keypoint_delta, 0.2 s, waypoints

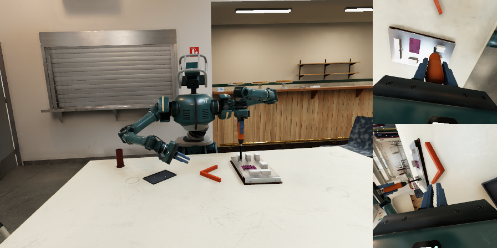R -12 387 1080, 88 48 2, -48 87 -9, 9. L 287 257 1155, 0 100 0, 0 0 100, 34. Base. Camera 467, -1 18 98, 100 4 0

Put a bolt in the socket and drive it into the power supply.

R461496489492519484484521512 L500501501500500466500500534 B500500500
